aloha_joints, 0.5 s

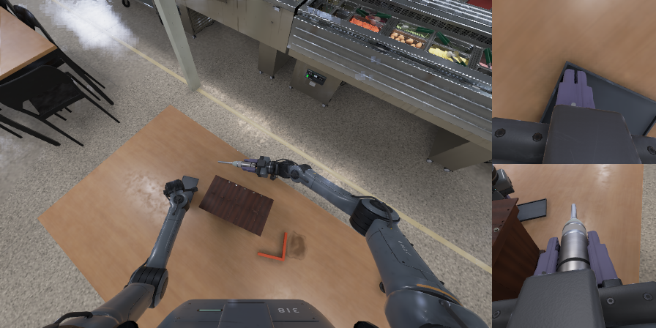R joints 40 27 -79 62 -15 29 36, 529 2 153, 25 91 -34, 96 -26 0, 34. L joints -2 9 -7 77 34 -74 66, 389 382 19, -1 31 -95, 100 3 0, 2. Torso joints 589. Base. Head 0 68. Camera 217 0 937, 37 0 -93, 0 -100 0
[-0.034, 0.160, -0.119, 1.344, 0.588, -1.293, 1.158, 0.02, 0.700, 0.464, -1.371, 1.090, -0.262, 0.500, 0.623, 0.36, 0.589, 0.000, 0.000, 0.000, 0.001, 1.186]

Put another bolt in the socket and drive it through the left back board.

[-0.039, 0.178, -0.142, 1.384, 0.613, -1.329, 1.154, 0.00, 0.700, 0.465, -1.369, 1.090, -0.261, 0.504, 0.623, 0.00, 0.589, 0.000, 0.000, 0.000, 0.001, 1.186]
